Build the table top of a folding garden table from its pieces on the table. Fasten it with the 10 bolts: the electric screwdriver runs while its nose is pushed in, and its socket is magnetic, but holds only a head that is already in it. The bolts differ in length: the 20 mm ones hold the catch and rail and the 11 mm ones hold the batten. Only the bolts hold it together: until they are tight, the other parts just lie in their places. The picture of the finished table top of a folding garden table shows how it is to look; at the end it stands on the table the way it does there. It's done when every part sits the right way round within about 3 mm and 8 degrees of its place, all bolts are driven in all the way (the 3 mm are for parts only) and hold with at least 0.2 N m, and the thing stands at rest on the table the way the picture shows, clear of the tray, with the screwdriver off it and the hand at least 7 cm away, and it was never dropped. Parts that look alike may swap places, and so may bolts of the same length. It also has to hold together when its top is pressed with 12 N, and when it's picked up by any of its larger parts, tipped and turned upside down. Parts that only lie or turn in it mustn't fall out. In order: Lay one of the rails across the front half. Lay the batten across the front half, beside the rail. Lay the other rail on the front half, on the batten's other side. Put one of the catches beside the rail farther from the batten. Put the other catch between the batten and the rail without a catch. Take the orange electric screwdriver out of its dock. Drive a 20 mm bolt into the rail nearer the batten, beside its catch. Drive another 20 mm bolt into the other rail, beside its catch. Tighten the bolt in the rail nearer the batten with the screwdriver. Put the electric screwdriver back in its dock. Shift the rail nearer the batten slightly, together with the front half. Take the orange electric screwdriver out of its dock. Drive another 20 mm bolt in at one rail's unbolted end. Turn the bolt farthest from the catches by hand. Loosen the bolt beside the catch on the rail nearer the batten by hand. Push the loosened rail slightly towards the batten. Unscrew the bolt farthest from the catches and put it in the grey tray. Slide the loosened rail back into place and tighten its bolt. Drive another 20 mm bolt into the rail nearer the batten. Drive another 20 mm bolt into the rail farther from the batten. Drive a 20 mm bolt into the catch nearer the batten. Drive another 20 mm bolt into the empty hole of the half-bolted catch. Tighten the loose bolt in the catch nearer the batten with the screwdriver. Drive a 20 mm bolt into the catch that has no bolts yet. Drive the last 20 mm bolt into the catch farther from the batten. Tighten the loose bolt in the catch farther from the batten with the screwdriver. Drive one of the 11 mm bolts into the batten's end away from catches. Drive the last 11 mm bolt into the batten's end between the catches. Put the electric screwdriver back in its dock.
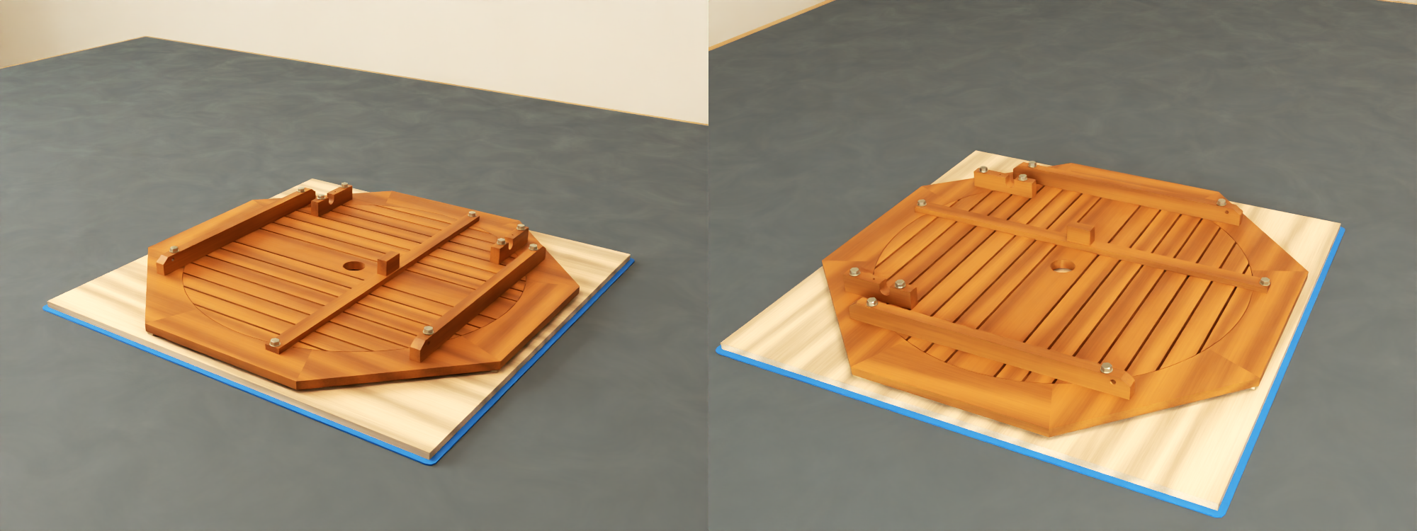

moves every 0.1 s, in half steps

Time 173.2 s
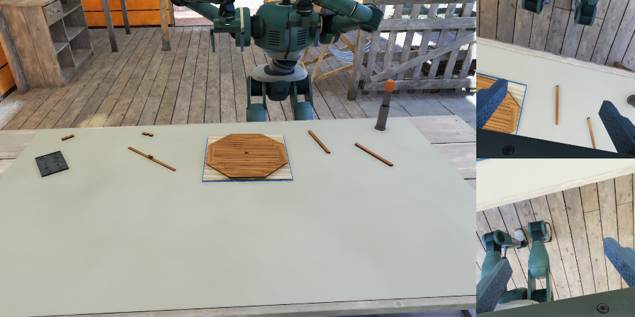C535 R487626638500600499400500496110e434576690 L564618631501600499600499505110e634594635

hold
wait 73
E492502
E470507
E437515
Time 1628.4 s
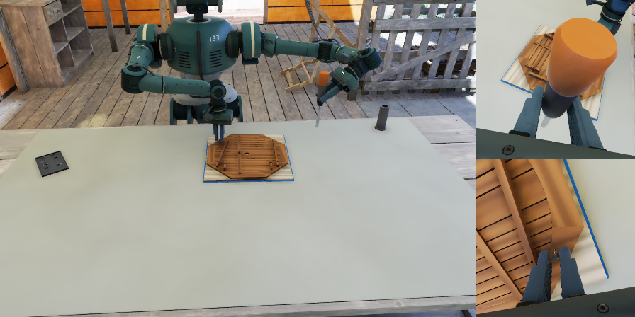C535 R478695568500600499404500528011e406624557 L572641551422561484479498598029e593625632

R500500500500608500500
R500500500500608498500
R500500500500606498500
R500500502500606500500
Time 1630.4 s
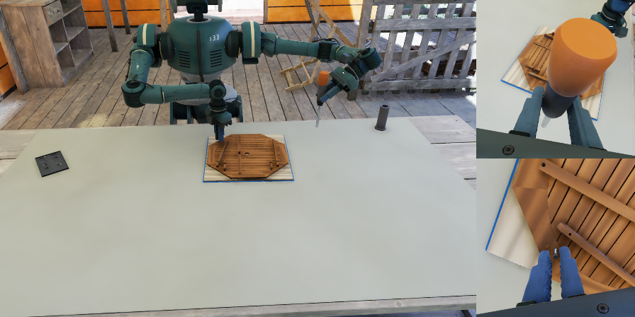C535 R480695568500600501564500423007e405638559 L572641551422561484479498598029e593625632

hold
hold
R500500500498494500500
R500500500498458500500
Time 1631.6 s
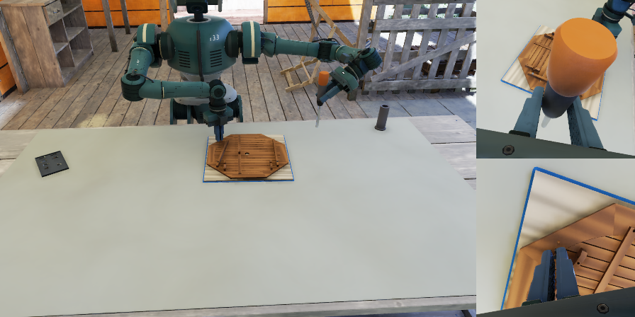C535 R479695569499600500580501560004e405631557 L572641551422561484479498598029e593625632

R502502498500394500500
R502502498500392498500
R500502498500392498500
R502502500500394498500
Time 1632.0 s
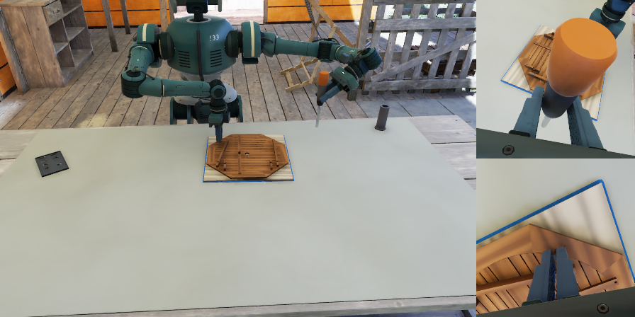C535 R479695569499600500512500599004e406628557 L571641551422561484479498598029e593625632

R502500500500394500500
R502502500500394500500
R502502500500394498500
R502500500500392498500
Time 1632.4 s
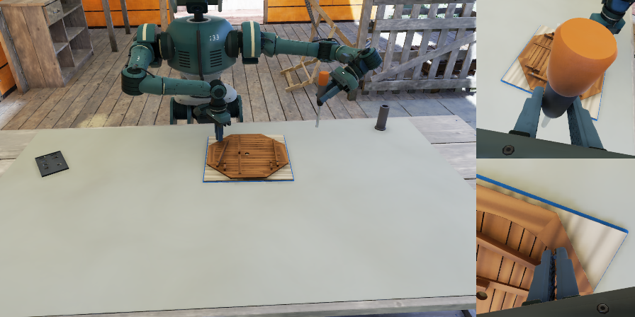C535 R478695569499600499437500578004e406625557 L572641551422561484479498598029e593625632

R500500500500392498500
R500500500500394500500
R500500500500394500500
R500500500500392500500
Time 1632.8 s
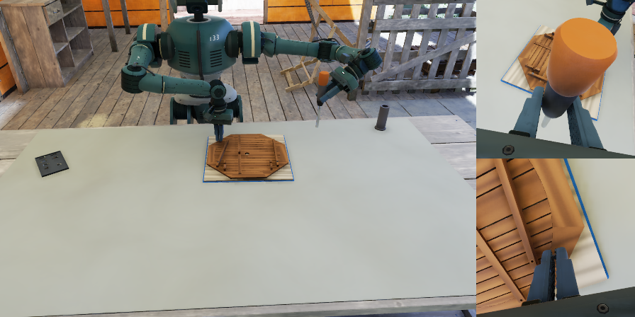C535 R478695568500600499400500508004e407623557 L572641551422561484479498598029e593625632

R500500500500392500500
R500500500500394500500
R500500500500394500500
R500500500500394500500
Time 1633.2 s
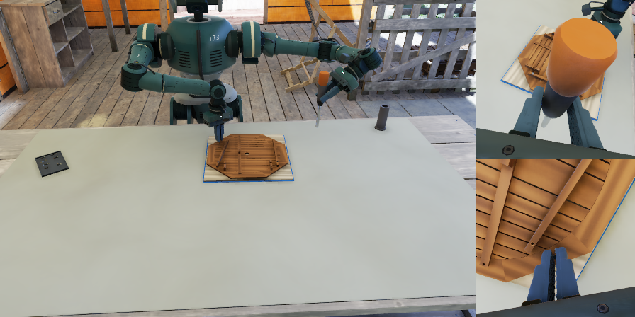C535 R479695568501600500425500434004e407622556 L572641551422561484479498598029e593625632

R500500500500398500500
R500500500500432500500
hold
hold
